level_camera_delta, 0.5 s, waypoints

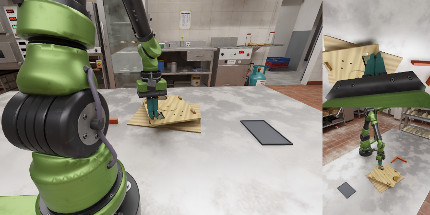R -34 251 485, 0 100 0, -96 0 -27, 6. Camera 314, -1 43 90, 100 1 0

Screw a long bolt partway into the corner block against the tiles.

R499501501500503500515
